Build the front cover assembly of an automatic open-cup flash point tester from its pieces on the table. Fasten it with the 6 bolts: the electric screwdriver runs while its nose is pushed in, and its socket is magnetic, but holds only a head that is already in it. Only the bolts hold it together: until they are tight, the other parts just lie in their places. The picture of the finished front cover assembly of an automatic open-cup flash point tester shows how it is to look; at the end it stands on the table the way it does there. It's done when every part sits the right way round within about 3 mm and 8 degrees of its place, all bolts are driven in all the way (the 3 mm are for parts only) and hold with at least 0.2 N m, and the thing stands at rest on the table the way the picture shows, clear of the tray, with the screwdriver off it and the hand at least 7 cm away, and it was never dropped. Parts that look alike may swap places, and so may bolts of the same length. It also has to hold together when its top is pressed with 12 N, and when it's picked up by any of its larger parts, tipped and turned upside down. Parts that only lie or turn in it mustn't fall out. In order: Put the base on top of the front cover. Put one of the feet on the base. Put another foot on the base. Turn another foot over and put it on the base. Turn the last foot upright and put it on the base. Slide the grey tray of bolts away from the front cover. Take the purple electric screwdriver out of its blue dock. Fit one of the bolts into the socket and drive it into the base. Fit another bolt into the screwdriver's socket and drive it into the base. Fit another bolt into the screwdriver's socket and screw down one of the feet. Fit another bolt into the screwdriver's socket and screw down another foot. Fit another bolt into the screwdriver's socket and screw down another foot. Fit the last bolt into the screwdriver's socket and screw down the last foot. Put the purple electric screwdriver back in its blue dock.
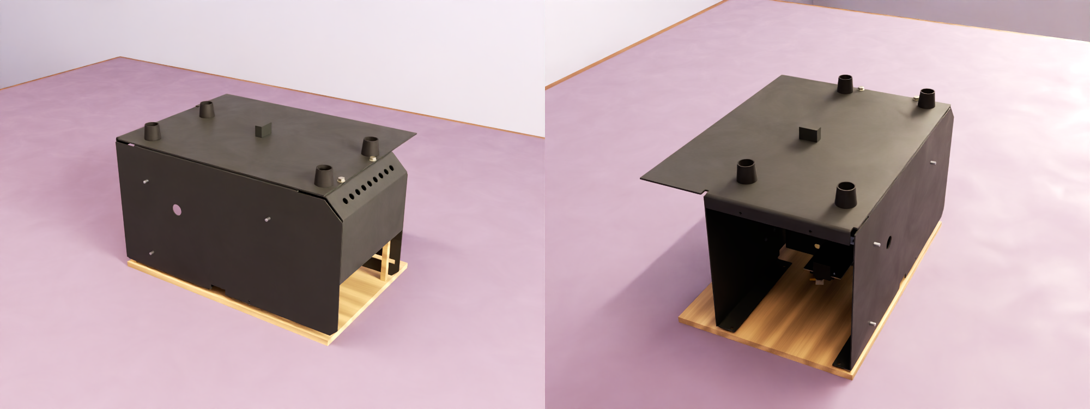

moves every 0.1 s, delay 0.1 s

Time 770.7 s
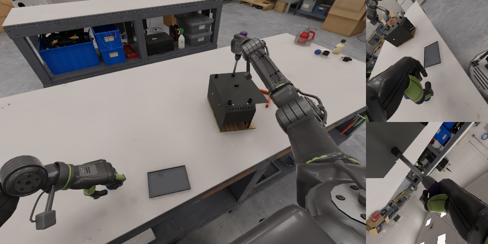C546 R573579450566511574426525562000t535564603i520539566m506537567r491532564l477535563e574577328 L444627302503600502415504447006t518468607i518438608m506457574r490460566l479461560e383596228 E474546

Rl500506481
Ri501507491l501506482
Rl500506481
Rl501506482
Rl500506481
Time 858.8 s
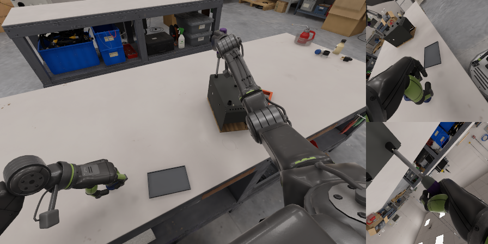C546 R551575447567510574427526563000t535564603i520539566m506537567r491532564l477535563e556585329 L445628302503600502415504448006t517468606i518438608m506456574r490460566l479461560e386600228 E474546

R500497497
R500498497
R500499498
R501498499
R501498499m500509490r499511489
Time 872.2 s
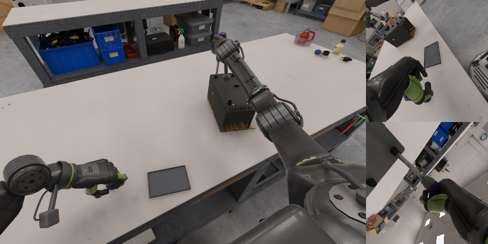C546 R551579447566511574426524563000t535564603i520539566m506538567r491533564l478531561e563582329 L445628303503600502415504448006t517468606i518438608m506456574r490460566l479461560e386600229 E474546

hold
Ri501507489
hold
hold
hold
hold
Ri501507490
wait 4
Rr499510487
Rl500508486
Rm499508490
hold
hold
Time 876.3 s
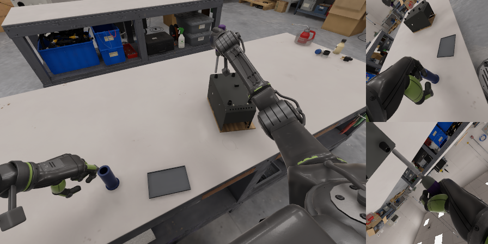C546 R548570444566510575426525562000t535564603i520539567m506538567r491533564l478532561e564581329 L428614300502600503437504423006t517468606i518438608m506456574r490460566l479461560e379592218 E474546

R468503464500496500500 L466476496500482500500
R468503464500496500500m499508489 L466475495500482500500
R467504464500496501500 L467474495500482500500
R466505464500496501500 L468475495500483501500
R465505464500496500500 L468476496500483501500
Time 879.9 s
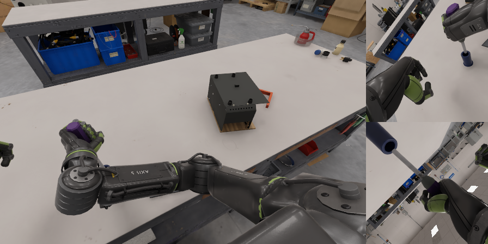C546 R439589333521509597405525518000t535564603i520539566m505538567r491533564l478532561e514608305 L395590298500600504493504400006t517468606i518438608m506456574r490460566l479461560e372576207 E474546

hold
hold
Rm500508489
hold
hold
hold
hold
hold
hold
hold
hold
Rl500507487
hold
hold
hold
hold
hold
Rm499508489
hold
hold
hold
hold
hold
hold
hold
Rm500508489
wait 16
Rm500508489
hold
hold
hold
hold
hold
hold
hold
hold
hold
hold
R501501500500500501500e501498503
R502507500500500503500i500507490e505496507
R503514501500501503500l500507486e508498507
R503521501
R502526500
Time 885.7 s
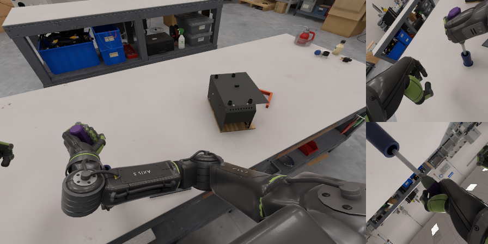C546 R439594333522509597404522519000t535564603i520539566m505538567r491533564l478532561e517608307 L395590298500600504493504400006t517468606i518438608m506456574r490460566l479461560e372576207 E474546

R501526499
R502525499
R502525499
R501521499
R501513499
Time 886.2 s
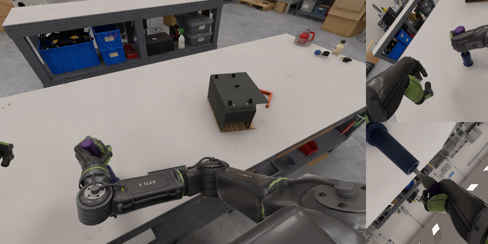C546 R440608333522509597405523519000t535564603i520539566m505538567r491533564l478532561e522613303 L395590298500600504493504400006t517468606i518438608m506456574r490460566l479461560e372576207 E474546

R502507500
R502504500
R502504499i501507490
R502505499
R502505500
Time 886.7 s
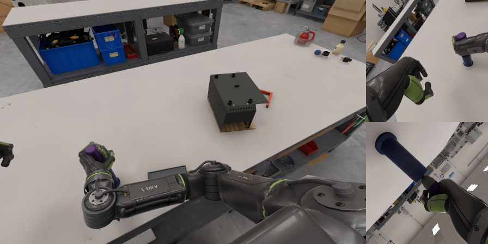C546 R440613333522509597404522519000t535564603i520539566m505538567r491533564l478531561e523614303 L395590298500600504493504400006t517468606i518438608m506456574r490460566l479461560e372576207 E474546

R501505499
R501503499
hold
hold
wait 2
Rl500507487
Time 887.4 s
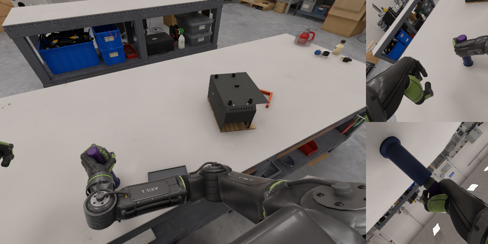C546 R440615333522509597404522520000t535564603i520539566m505538567r491533564l478531561e523614302 L395590298500600504493504400006t517468606i518438608m506456574r490460566l479461560e372576207 E474546

R502500498i500501499m500502497r499504495l500504496
Rt499491509i500496515m500499503r499503498e500498503
Rt494467521i501508543m500508531r499501515l501501505
Rt488446523i502541557m499533551r498524547l499508530
Rt485443513i502563544m498566550r496556555l495539545
R502499501t488458502i501556516r498563540l494567534
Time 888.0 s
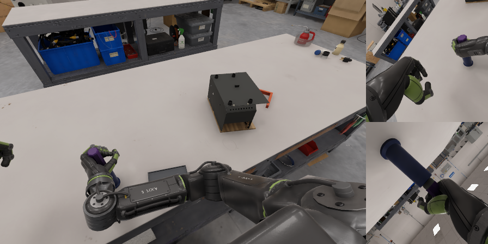C546 R440615333522509597404522520016t528525626i522559621m504553610r489540598l476533581e523614303 L395590298500600504493504400006t517468606i518438608m506456574r490460566l479461560e372576208 E474546

Rt490474497i499532498m500531507r499555511l495562510
Rt494487497m500514500r501525499l497532496
Rt496492498r500512498l500510496
Rl500504498
R501498498m500502499l500504498
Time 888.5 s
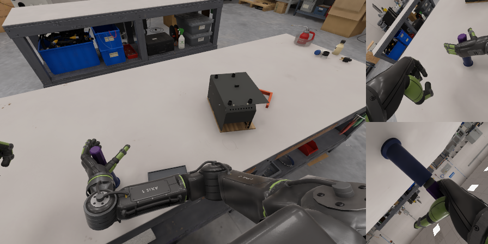C546 R440615333522509597404522519096t515489623i521605624m504605626r488606622l472601604e523614303 L395590298500600504493504400006t517468606i518438608m506456574r490460566l479461560e372576208 E474546

R500498492i500501500
R498498486
R497498483
R497497481
R498497477
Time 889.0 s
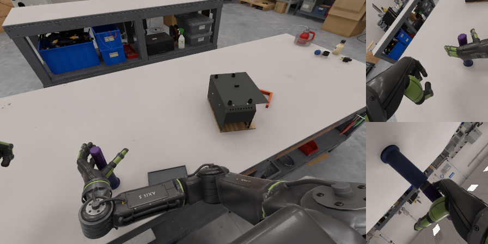C546 R438615327522509597404522519096t515488623i521604625m504606625r487607622l472604602e520615300 L395590298500600504493504400006t517468606i518438608m506456574r490460566l479461560e372576207 E474546

R496496472e485497495
R494495465e479494494
R492495463
R493496469
R496497479
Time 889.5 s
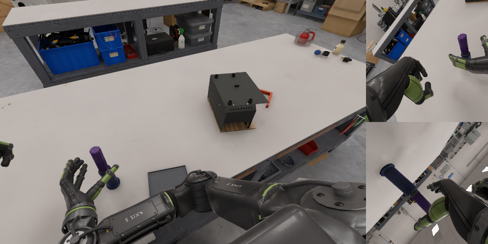C546 R435613310521509597404522519096t515488623i521604625m504606625r487607622l472604602e511614293 L395590298500600504493504400006t517468606i518438608m506456574r490460566l479461560e372576208 E474546

R500498491
hold
R501499500
hold
hold
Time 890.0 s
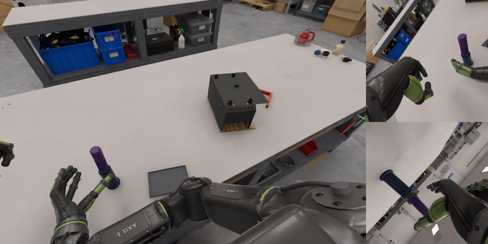C546 R434613306522509597404522519096t515488623i521604625m504606625r487607622l472604602e510614292 L395590298500600504493504400006t517468606i518438608m506456574r490460566l479461560e372576208 E474546

hold
hold
hold
hold
hold
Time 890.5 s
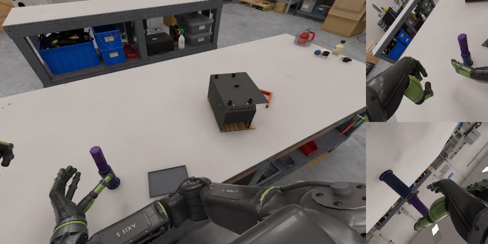C546 R434613306522509597404522519096t515488623i521604625m504606625r487607622l472604602e510614292 L395590298500600504493504400006t517468606i518438608m506456574r490460566l479461560e372576208 E474546

hold
hold
hold
hold
hold
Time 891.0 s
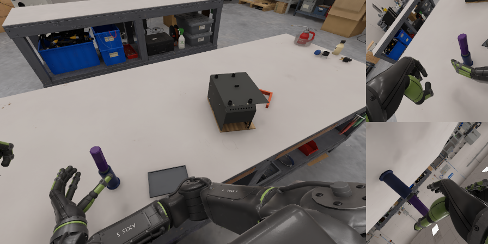C546 R434613306522509597404522519096t515488623i521604625m504606625r487607622l472604602e510614292 L395590298500600504493504400006t517468606i518438608m506456574r490460566l479461560e372576208 E474546

done
